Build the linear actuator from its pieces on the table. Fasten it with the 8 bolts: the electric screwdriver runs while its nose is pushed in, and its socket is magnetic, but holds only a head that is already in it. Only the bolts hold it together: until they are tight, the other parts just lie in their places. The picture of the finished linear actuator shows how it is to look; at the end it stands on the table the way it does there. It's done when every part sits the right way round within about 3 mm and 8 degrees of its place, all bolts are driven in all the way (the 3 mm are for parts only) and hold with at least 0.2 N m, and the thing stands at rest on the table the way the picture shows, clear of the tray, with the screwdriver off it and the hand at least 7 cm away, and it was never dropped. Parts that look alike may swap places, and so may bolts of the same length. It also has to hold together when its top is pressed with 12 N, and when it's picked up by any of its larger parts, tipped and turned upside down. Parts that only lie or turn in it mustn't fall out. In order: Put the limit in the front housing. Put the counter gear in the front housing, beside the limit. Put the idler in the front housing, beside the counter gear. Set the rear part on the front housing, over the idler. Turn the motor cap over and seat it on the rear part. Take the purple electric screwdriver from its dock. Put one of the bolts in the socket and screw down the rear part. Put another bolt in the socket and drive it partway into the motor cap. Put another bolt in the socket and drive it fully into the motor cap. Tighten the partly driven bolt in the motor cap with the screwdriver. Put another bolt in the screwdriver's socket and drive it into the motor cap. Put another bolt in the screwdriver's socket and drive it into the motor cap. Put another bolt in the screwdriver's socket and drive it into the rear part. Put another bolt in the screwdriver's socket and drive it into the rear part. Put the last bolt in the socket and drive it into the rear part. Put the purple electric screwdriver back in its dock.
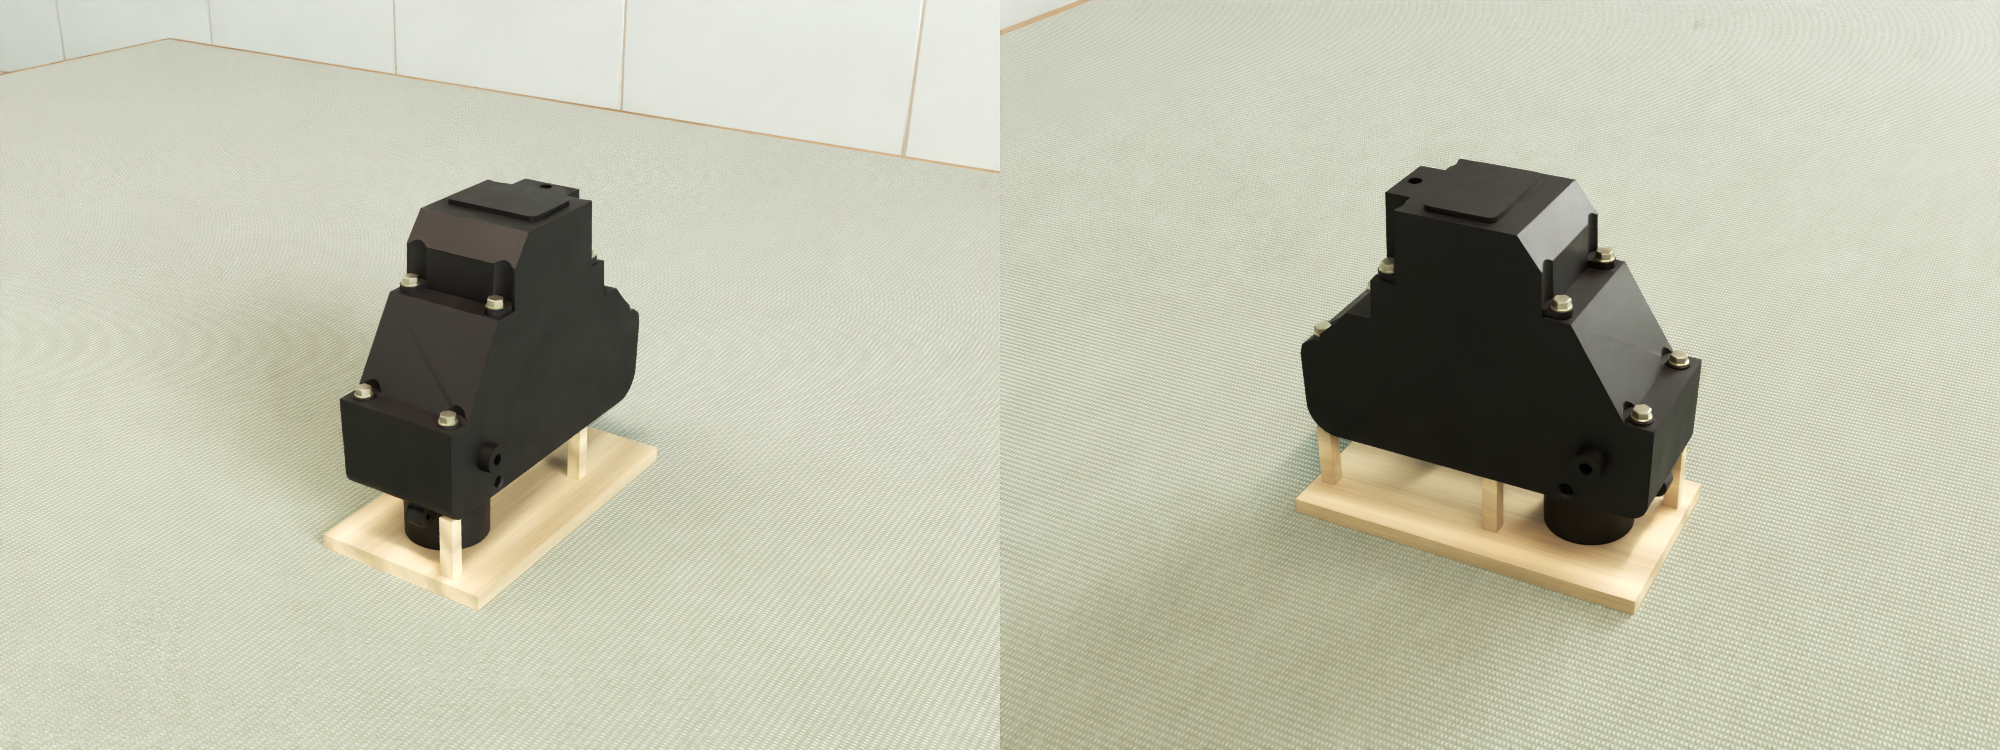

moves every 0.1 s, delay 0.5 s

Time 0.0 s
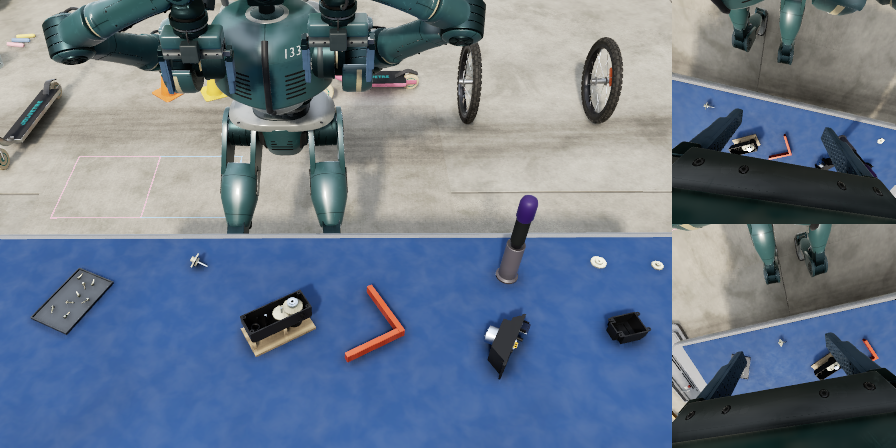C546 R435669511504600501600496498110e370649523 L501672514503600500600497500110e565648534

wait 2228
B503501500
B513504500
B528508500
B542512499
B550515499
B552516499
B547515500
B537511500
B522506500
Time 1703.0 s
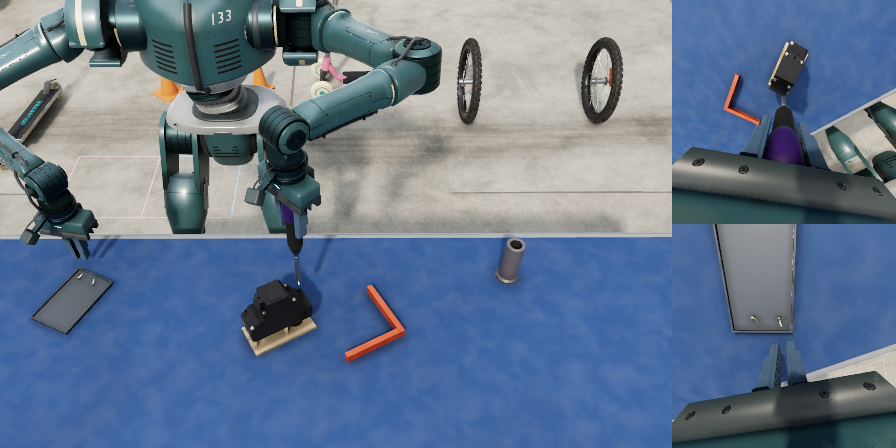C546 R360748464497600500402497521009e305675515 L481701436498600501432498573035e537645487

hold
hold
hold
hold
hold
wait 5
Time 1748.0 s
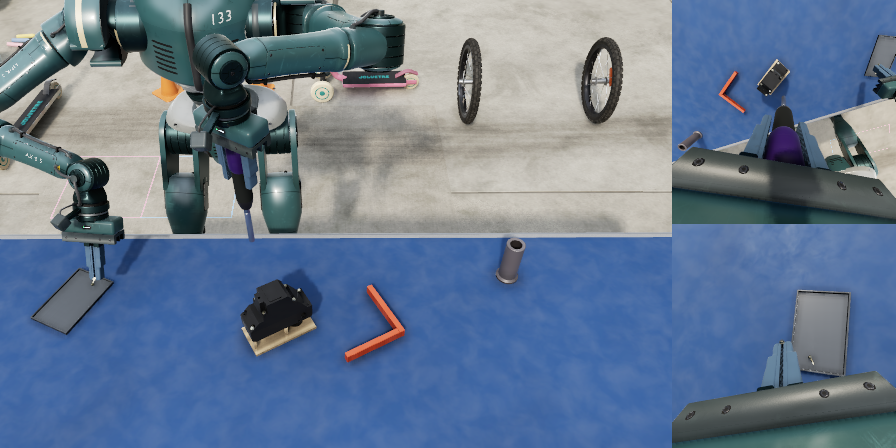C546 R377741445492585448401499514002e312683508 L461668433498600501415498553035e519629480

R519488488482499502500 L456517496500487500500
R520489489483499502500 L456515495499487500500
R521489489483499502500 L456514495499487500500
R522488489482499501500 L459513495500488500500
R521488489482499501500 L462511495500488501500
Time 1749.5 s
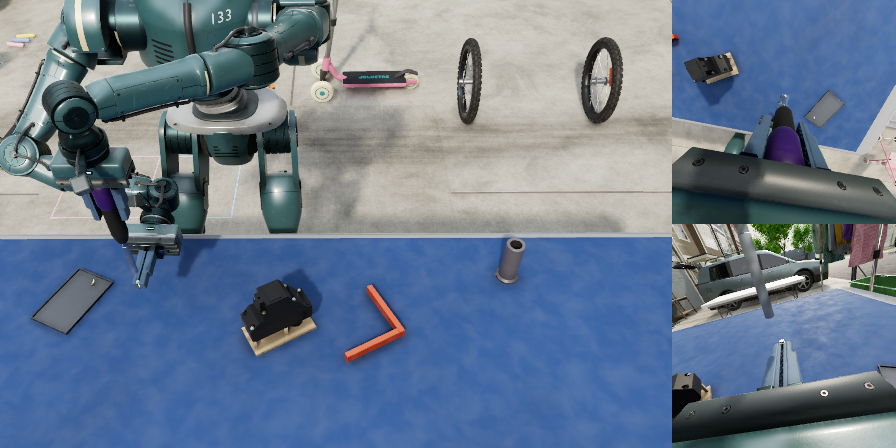C546 R406724430490515402401501510002e337702497 L408683428498600499400498502035e466633474

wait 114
L499501501
L498504502
L497509503
L497513502
L498513501
L499511501
L499507501
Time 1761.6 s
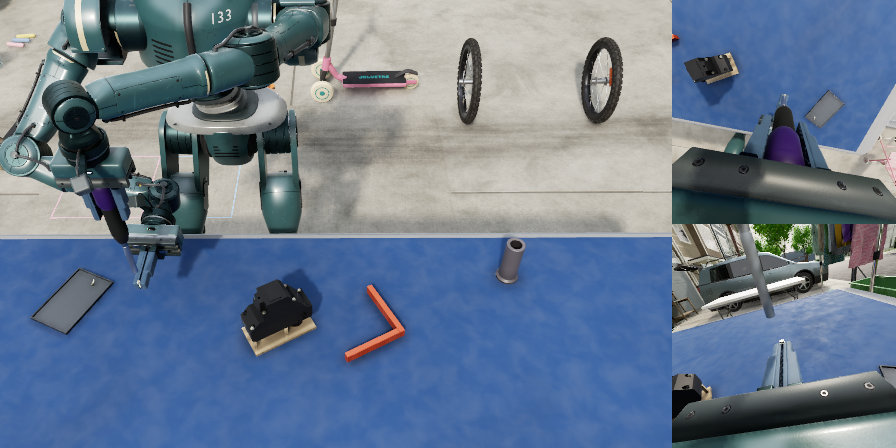C546 R406724430490514402401501510002e338702497 L408683428498600499400498502035e466633474

R500499500 L499504501
hold
L500500501500501500500
L500500500500505500500
L500500500500511500500
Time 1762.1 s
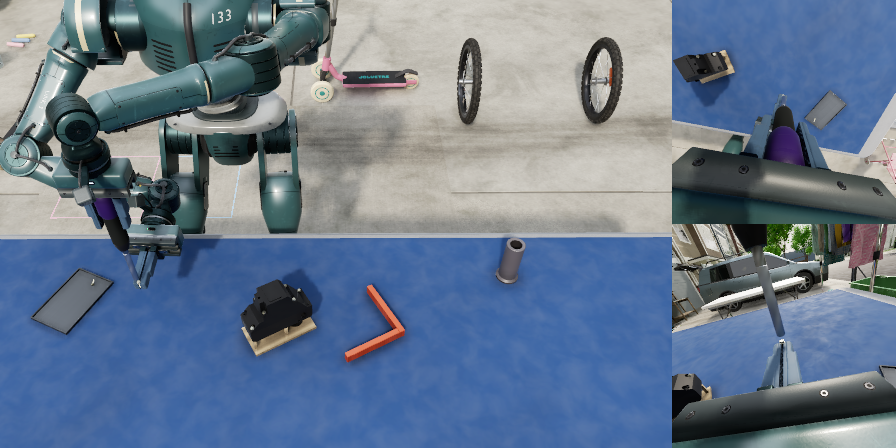C546 R406724430490514402401501510002e338702497 L407689429498600499400498502035e467636473

L499499500500522500500
L499499501500531500500
L499499501500536500500
L500499501500538500500
L500499501500538500500
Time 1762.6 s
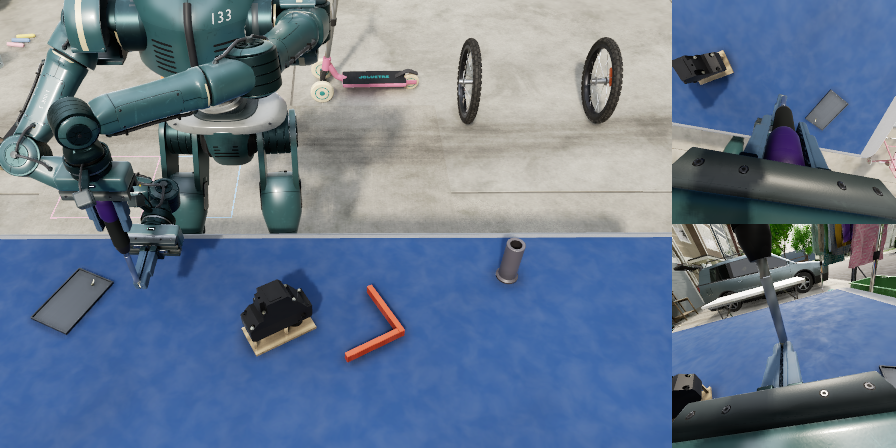C546 R406724430490514402401501510002e338702497 L407691429498600499400498504035e467636473

L500499501500538500500
L500499501500537500500
L500499501500534500500
L500499501500524500500
L499499500500511500500
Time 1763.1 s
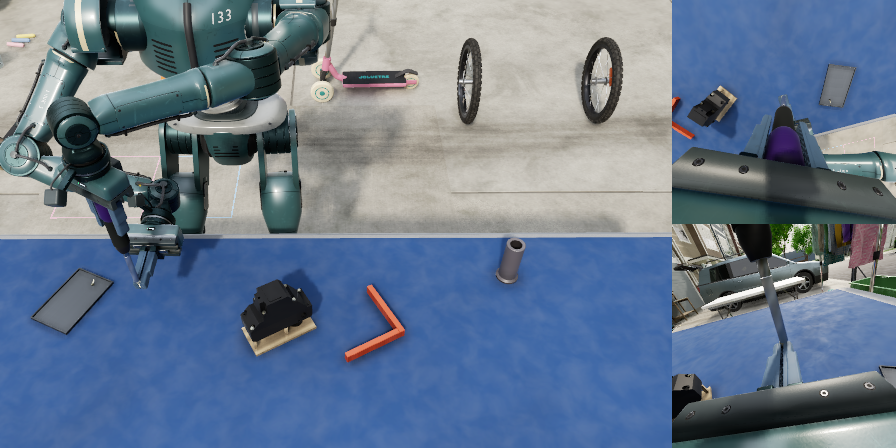C546 R406724430490514402401501510002e338702497 L406691429498600500419498558035e467637473

L500500500500497500500
L500500500500488500500
L501500500500491500500
L500500500500497500500
hold
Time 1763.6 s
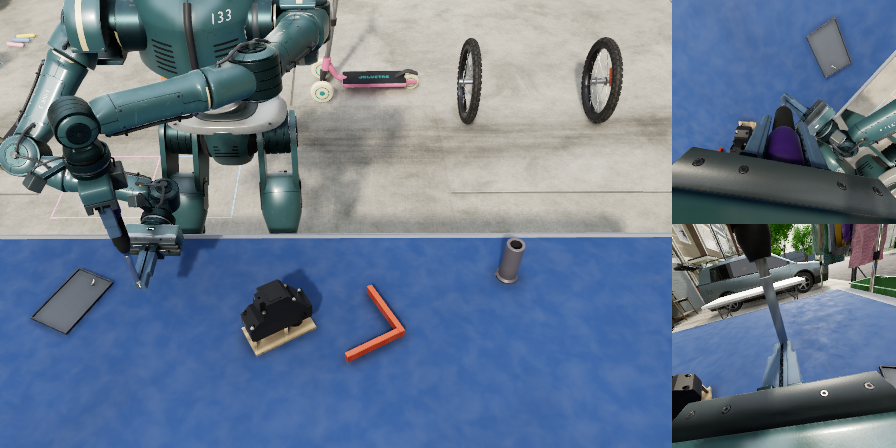C546 R406724430490514402401501510002e338702497 L404691429499600502469498595035e467638472

hold
hold
hold
hold
hold
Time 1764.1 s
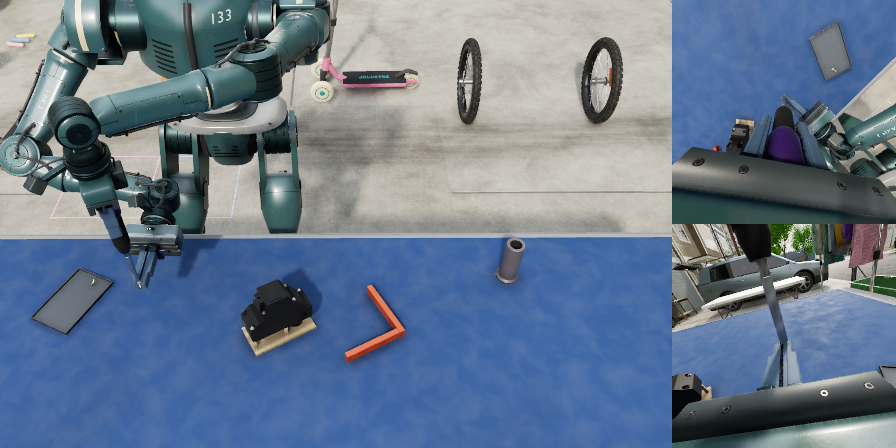C546 R406724430490514402401501510002e338702497 L405691429499600501460498592035e467638472

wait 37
L501500500
L502500499
L504500498
hold
L500499501
L499499501500496499500
L500499501500492500500
L501500500500481500500
L501500500500470500500
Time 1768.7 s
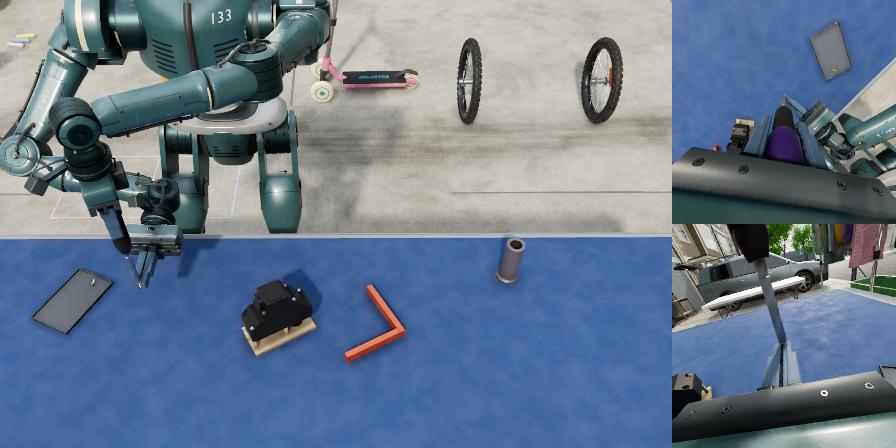C546 R406724430490514402401501510002e338702497 L405691428498600502460498592035e468638472

L500500500500464500500
L500499500500463500500
L501499499501462500500
L501499500501462500500
L500499501500463499500
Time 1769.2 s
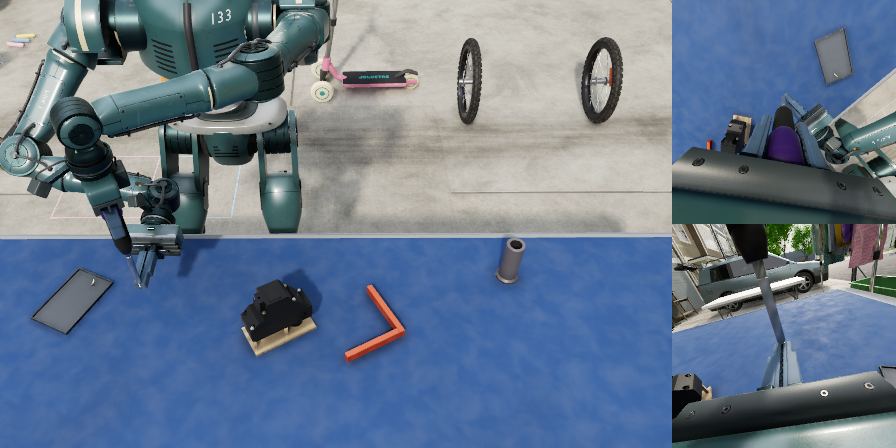C546 R406724430490514402401501510002e338702497 L406691428498600501447498585035e468638472

L500498501500464499500
L501498500500472500500
L501499500500484500500
L500499500500499500500
L499499500500511500500
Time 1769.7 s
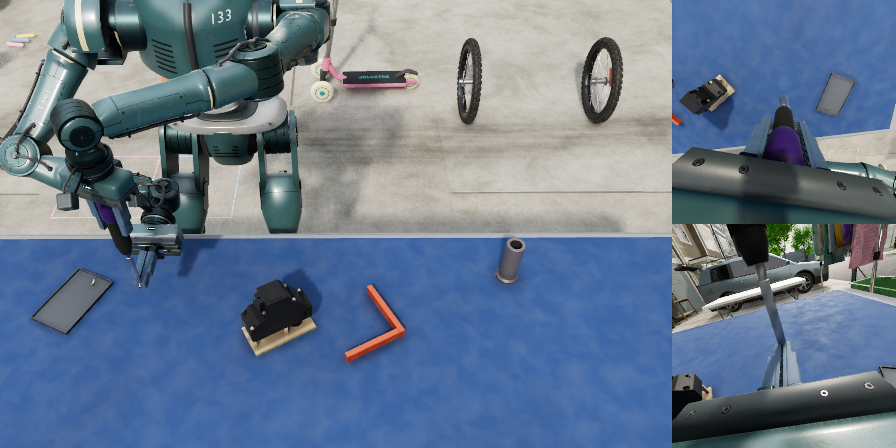C546 R406724430490514401401501510001e338702497 L407692429497600500405498530035e468637472

L499499501500511500500
L500499501
hold
hold
L500499500
